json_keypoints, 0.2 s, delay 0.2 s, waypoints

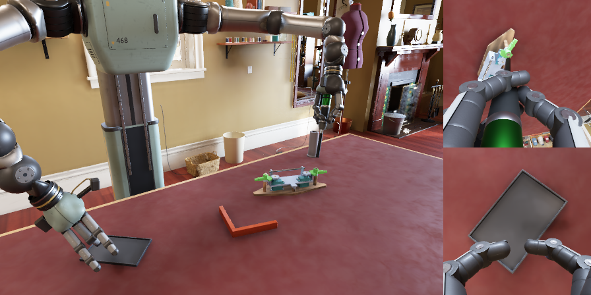R 474 -263 818, 0 50 -86, 100 0 0, 15, tips 0 -17 129, 23 102 129, 0 16 131, -23 103 129. L 516 501 998, 23 -34 -91, 97 5 23, 23, tips 0 8 144, 23 5 140, 0 -33 149, -23 2 142. Base. Camera 1124 -318 1256, -79 50 -35, 54 84 -2
{"right": {"points": [474.6, -323.6, 922.0, 456.7, -263.3, 818.4, 491.4, -263.1, 818.3], "thumb": [0.0, -16.8, 129.0], "index": [23.0, 102.5, 129.3], "middle": [0.0, 15.7, 130.9], "ring": [-23.0, 102.6, 129.1]}, "left": {"points": [488.0, 541.9, 1107.8, 536.6, 502.3, 1003.2, 495.0, 500.4, 993.4], "thumb": [0.0, 7.5, 144.2], "index": [23.0, 4.5, 140.2], "middle": [0.0, -33.0, 149.0], "ring": [-23.0, 2.4, 141.9]}, "base": [0.0, 0.0, 0.000]}

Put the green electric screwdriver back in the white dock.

{"right": {"points": [474.1, -323.9, 922.2, 456.1, -263.5, 818.6, 491.1, -263.4, 818.5], "thumb": [0.0, -17.0, 129.1], "index": [23.0, 102.1, 129.9], "middle": [0.0, 15.8, 130.9], "ring": [-23.0, 102.0, 129.8]}, "left": {"points": [482.3, 539.7, 1117.7, 519.9, 506.1, 1008.0, 493.1, 505.2, 1002.5], "thumb": [0.0, -13.5, 132.2], "index": [23.0, 4.7, 140.2], "middle": [0.0, 5.8, 135.1], "ring": [-23.0, 0.7, 142.6]}, "base": [0.6, 0.3, 0.000]}
